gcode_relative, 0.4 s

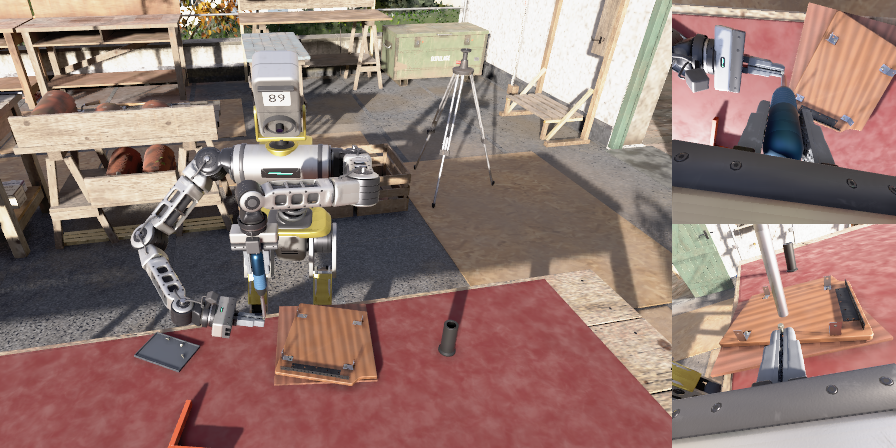R 445 -39 80, -3 98 -20, 100 3 0, 2. L 449 -28 266, 0 1 -100, -3 100 1, 32. Base. Camera 1407 168 1005, -85 0 -53, 0 100 0

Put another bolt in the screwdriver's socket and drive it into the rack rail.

T1 G91 G1 X0.2 Y-0.1 Z1.2 A0.0 B0.0 C0.0 S0.0
T2 G91 G1 X-3.9 Y-2.5 Z-8.9 A0.0 B0.0 C0.7 S22.4
